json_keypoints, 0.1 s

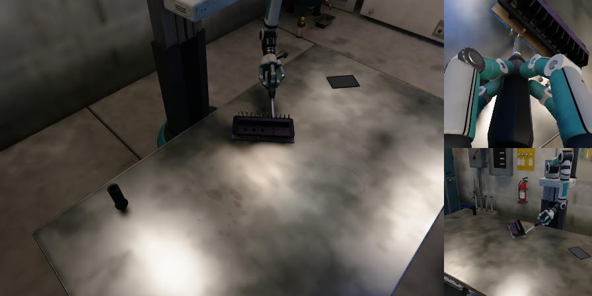R 496 55 101, 59 -57 -57, -79 -56 -25, 26, tips 0 -22 143, 17 -6 144, 8 17 143, -16 17 144, -23 -9 144. Base. Camera 1103 -917 973, -45 47 -76, 73 69 -1
{"arm": {"points": [425.7, 123.4, 169.3, 514.6, 67.7, 106.6, 478.0, 41.7, 95.0], "thumb": [0.0, -21.6, 142.7], "index": [16.5, -5.6, 143.6], "middle": [8.4, 16.8, 142.8], "ring": [-16.1, 16.5, 144.4], "little": [-23.0, -9.0, 144.4]}, "base": [0.0, 0.0, 0.000]}

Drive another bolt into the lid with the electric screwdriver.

{"arm": {"points": [426.5, 122.9, 169.3, 509.6, 63.0, 104.8, 484.7, 45.3, 96.9], "thumb": [-3.0, 2.4, 127.6], "index": [-11.6, 5.3, 122.3], "middle": [-4.5, -10.2, 121.9], "ring": [2.6, -17.9, 114.1], "little": [14.1, 6.9, 113.4]}}
